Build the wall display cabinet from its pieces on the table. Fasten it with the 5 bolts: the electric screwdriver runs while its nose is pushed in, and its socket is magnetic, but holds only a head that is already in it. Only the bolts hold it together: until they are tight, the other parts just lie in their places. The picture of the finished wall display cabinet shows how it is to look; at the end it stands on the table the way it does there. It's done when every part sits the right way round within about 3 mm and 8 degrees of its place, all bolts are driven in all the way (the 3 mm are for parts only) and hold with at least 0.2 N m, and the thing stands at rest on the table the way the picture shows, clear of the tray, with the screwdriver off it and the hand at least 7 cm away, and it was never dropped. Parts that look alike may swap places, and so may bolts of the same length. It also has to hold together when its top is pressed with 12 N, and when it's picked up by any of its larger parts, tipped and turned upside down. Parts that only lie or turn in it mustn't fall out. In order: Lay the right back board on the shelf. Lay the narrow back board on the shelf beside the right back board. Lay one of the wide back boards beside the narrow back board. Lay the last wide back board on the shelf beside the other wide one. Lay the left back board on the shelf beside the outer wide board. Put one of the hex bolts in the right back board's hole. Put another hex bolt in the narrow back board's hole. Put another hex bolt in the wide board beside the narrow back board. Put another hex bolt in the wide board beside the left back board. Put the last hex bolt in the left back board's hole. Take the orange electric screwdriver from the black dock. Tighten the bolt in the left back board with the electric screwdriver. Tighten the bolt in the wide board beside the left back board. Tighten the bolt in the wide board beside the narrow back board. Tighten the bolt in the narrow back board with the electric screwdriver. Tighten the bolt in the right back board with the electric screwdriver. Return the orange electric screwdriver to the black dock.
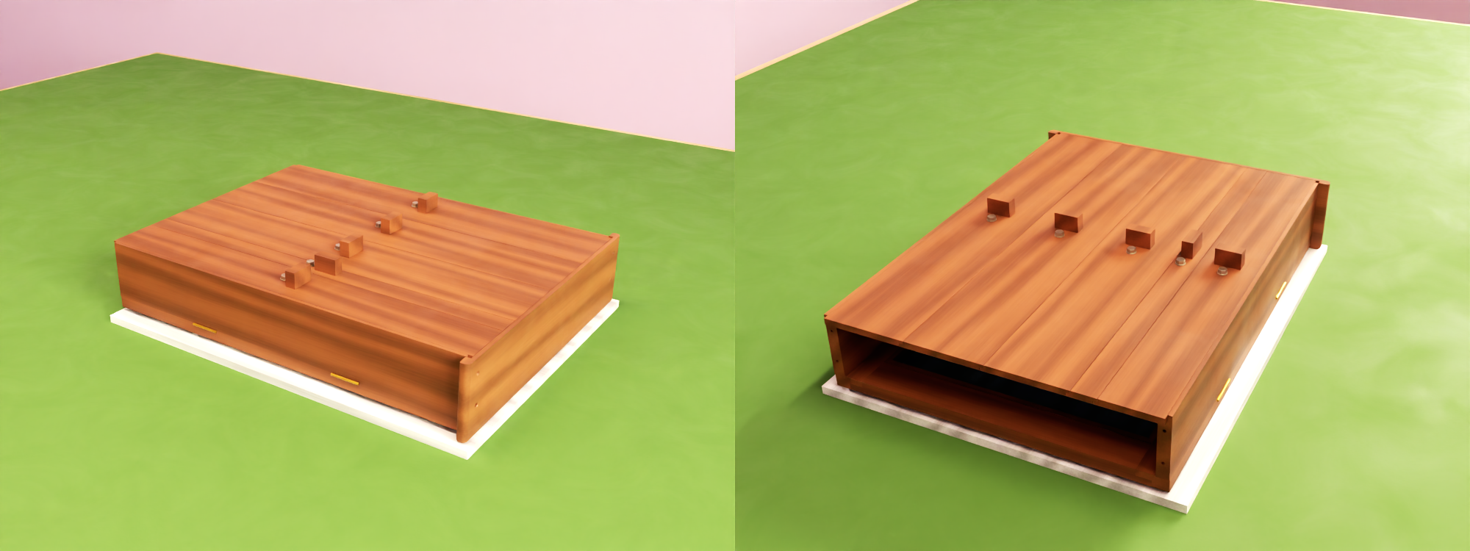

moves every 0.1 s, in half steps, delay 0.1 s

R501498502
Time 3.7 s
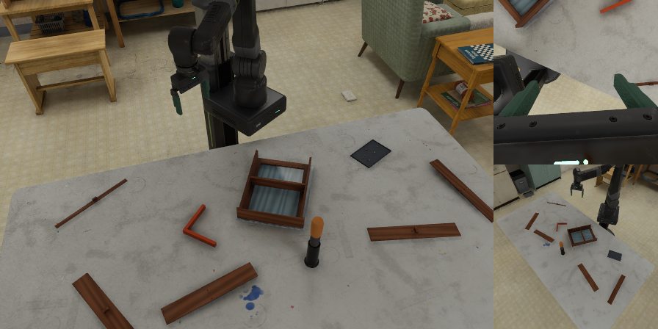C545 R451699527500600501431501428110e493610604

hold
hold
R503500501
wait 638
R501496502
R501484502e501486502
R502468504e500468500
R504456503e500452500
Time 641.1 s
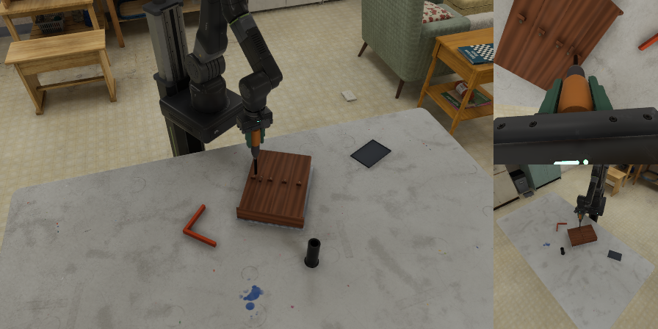C545 R503729509500600501411500455037e480598562

R548466415500506500500
R550470412498506501500
R550474412497506499500
R548478413499506498500
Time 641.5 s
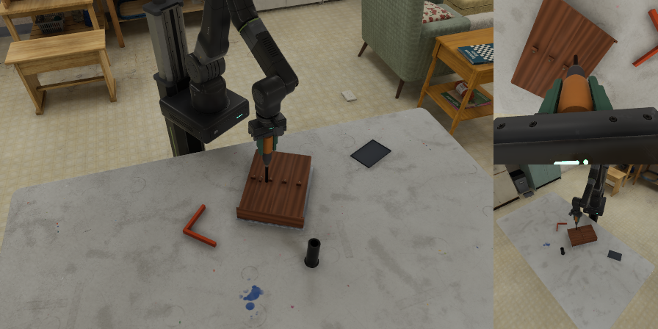C545 R512722493499600501409500458037e485602554

R548480413499506498500
R551484413500506500500
R550486412498508501500
R549488410497508499500
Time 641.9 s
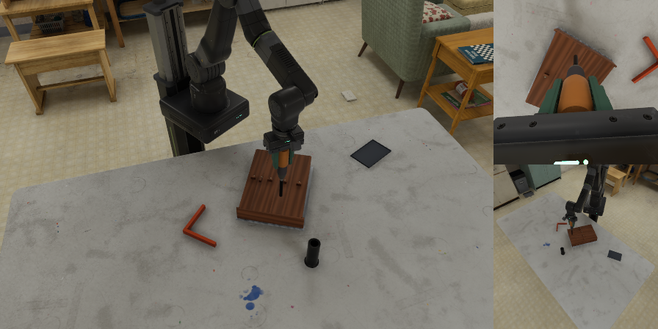C545 R524718471499600501407500462037e492610542

R548490413499506498500
R547492414499506498500
R548496413497506499500
R548500415498506501500
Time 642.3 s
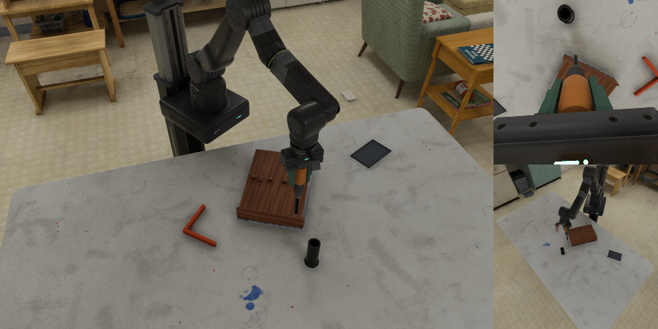C545 R535716451500600501405500468037e500622529

R544502422500504500500
R535502438499504498500
R522500461
R512498480
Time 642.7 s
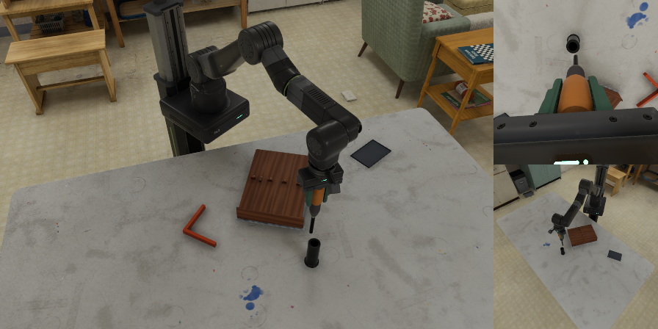C545 R545717433499600501404500471037e508640516

R505496493
hold
hold
hold
hold
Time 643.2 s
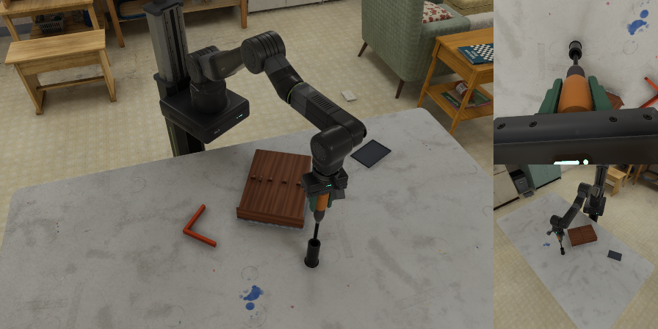C545 R547718430500600501404500471037e509644514

R499498503
R500504504
R500514504
R500532504
R500550504
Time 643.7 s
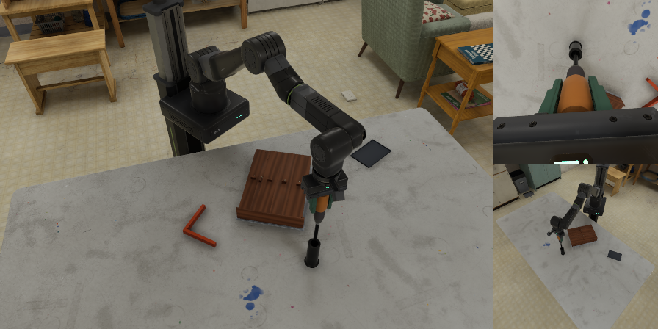C545 R547720430500600501404500471037e509644514

R500560504
R500564504
R499566503
R499568503
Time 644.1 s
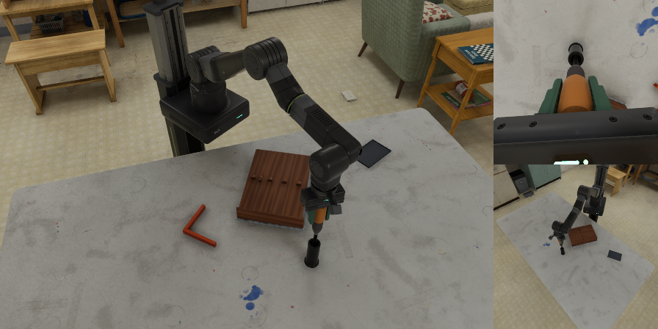C545 R547735431500600501404500471037e510648512

R497562504
R499552503
R499534503
R499522503
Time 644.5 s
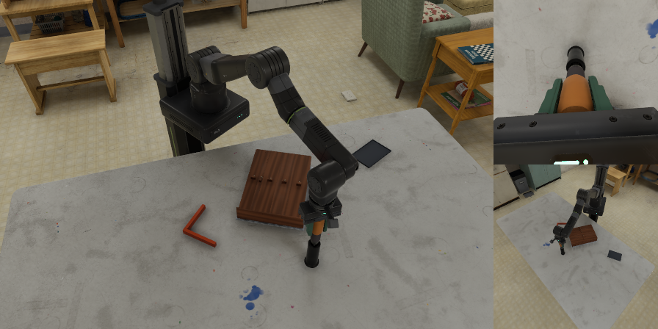C545 R547748431500600501404500471037e512654510

R499510503
R499506503
hold
hold
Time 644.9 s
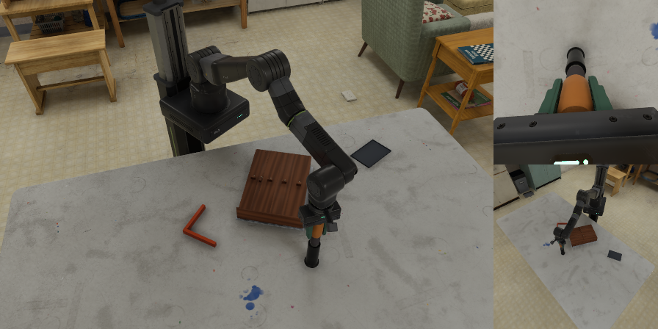C545 R547751431500600501404500471037e513656509

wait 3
R499500503500502500525
hold
R499500503500500500500
hold
hold
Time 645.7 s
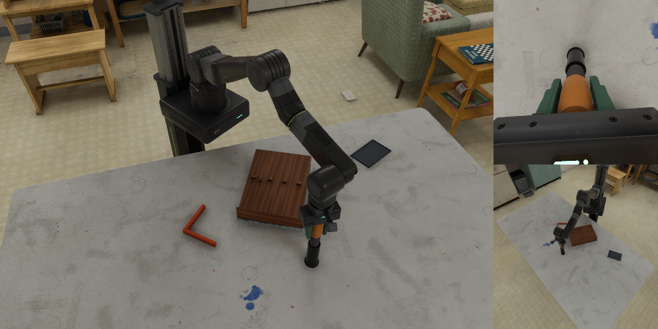C545 R547751431500600501404500472051e513656509

hold
hold
R499492503
R499484503
R499464503
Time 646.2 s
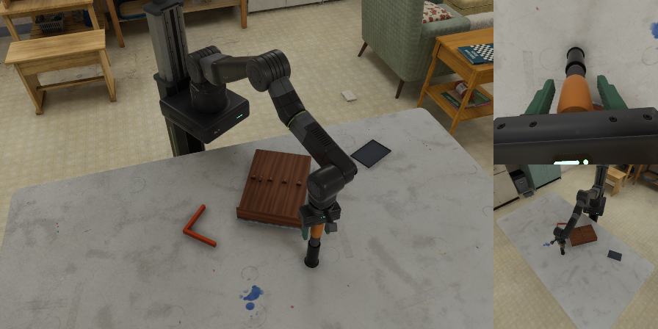C545 R547751431500600501404500472062e513656509

R498446501
R499428503
R502420504
R502422504
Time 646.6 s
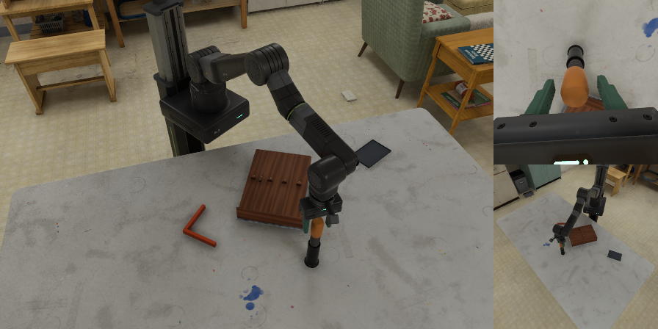C545 R547741431500600501404500472062e511651511

R499430503
R498446501
R499466503
R499484503
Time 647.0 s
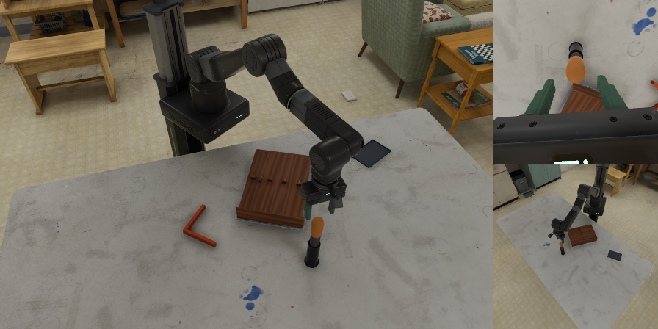C545 R547726431500600500404500472062e510646513

hold
hold
hold
hold
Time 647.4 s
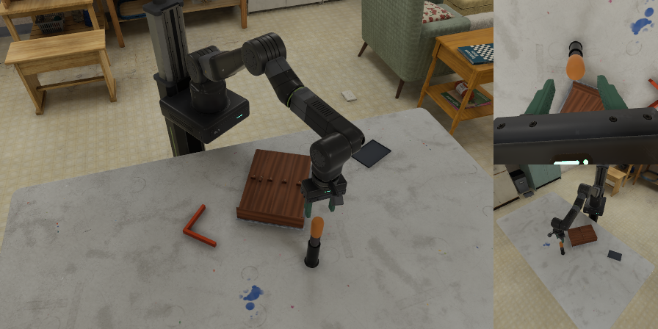C545 R547724431500600501404500472062e510645514

hold
hold
hold
hold
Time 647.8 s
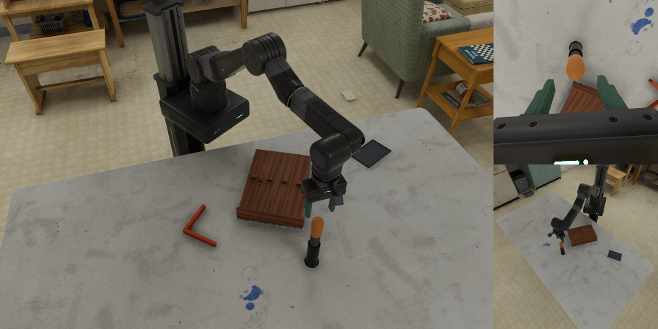C545 R547724431500600501404500472062e510645514

hold
hold
hold
hold
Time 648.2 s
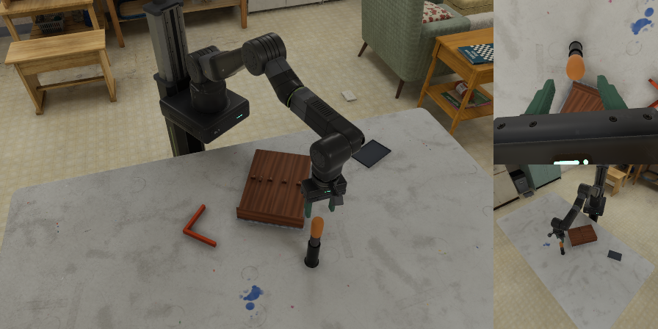C545 R547724431500600501404500472062e510645514

done
